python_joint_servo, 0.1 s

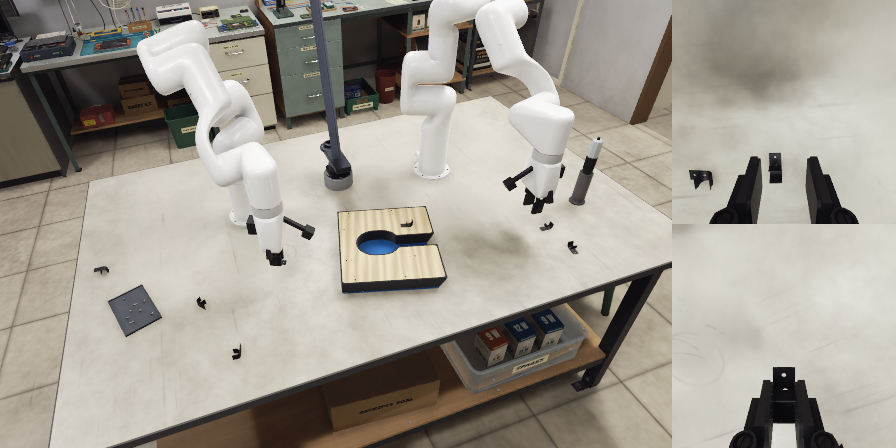R joints 47 -19 -43 153 -20 43 -45, 397 -301 111, 0 -1 -100, 91 -41 0, 16. L joints 26 0 -42 140 0 41 -111, 453 440 104, -1 0 -100, -100 10 1, 34. Camera 1276 -384 923, -74 21 -64, 32 95 -6
right.servo_j([0.823, -0.333, -0.757, 2.663, -0.347, 0.753, -0.792])
right.gripper.move(0.016)
left.servo_j([0.456, -0.004, -0.727, 2.438, -0.008, 0.713, -1.934])
left.gripper.move(0.034)

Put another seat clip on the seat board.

right.servo_j([0.866, -0.367, -0.655, 2.714, -0.324, 0.748, -0.695])
right.gripper.move(0.009)
left.servo_j([0.381, 0.153, -0.746, 2.356, 0.170, 0.680, -2.133])
